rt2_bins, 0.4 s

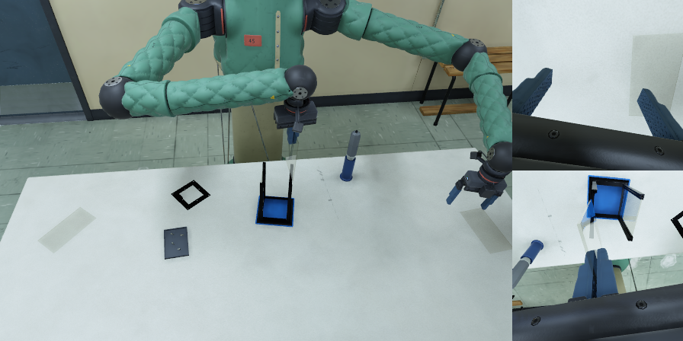R 667 35 341, -10 -1 -99, 12 -99 0, 2. L 777 601 119, -2 -14 -99, 16 98 -14, 105. Base. Camera 1534 -140 1114, -69 5 -72, 8 100 -1

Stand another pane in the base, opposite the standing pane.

0 128 128 128 128 128 128 255 145 186 100 149 126 173 11 128 128 128
